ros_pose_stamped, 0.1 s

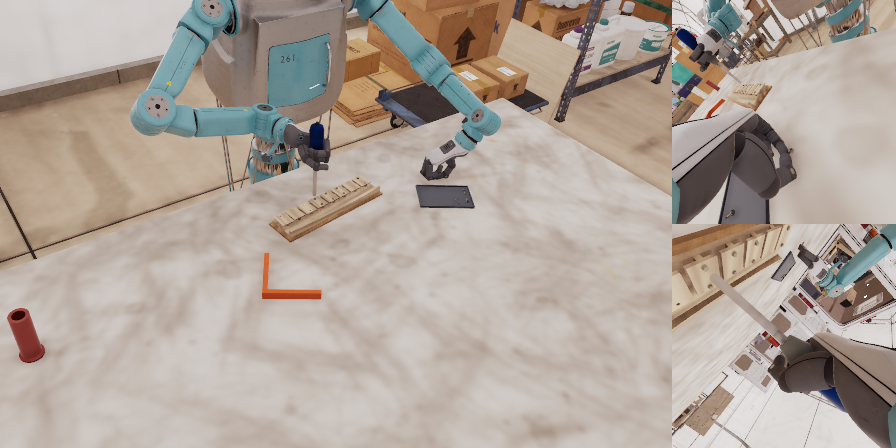R 503 -167 174, 94 -33 -2, 33 94 0, 0, tips 37 63 103, 19 34 73, 6 33 72. L 525 218 -4, 0 0 -100, 31 95 0, 0, tips 18 -39 106, 19 -53 107, 7 -44 67. Base. Camera 1548 -922 1060, -61 47 -64, 57 82 6
right_pose: {position: {x: 0.5033, y: -0.1667, z: 0.1742}, orientation: {x: 0.123, y: 0.704, z: -0.117, w: 0.690}}
right_gripper: {position: 0.0000}
right_thumb: {thumb_x: 0.0368, thumb_y: 0.0630, thumb_z: 0.1028}
right_index: {index_x: 0.0194, index_y: 0.0341, index_z: 0.0728}
right_middle: {middle_x: 0.0056, middle_y: 0.0330, middle_z: 0.0721}
left_pose: {position: {x: 0.5248, y: 0.2182, z: -0.0043}, orientation: {x: -0.157, y: -0.988, z: 0.001, w: 0.002}}
left_gripper: {position: 0.0000}
left_thumb: {thumb_x: 0.0176, thumb_y: -0.0391, thumb_z: 0.1061}
left_index: {index_x: 0.0191, index_y: -0.0525, index_z: 0.1073}
left_middle: {middle_x: 0.0068, middle_y: -0.0438, middle_z: 0.0665}
base: {forward: 0.0000, left: 0.0000, turn_left: 0.000}

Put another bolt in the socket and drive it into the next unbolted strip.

right_pose: {position: {x: 0.5033, y: -0.1665, z: 0.1746}, orientation: {x: 0.123, y: 0.706, z: -0.117, w: 0.687}}
right_thumb: {thumb_x: 0.0345, thumb_y: 0.0656, thumb_z: 0.1020}
right_index: {index_x: 0.0221, index_y: 0.0462, index_z: 0.0554}
right_middle: {middle_x: 0.0061, middle_y: 0.0438, middle_z: 0.0580}
left_pose: {position: {x: 0.5247, y: 0.2189, z: 0.0002}, orientation: {x: -0.157, y: -0.988, z: 0.000, w: 0.002}}
left_thumb: {thumb_x: 0.0177, thumb_y: -0.0410, thumb_z: 0.1049}
left_index: {index_x: 0.0191, index_y: -0.0516, index_z: 0.1071}
left_middle: {middle_x: 0.0068, middle_y: -0.0438, middle_z: 0.0671}
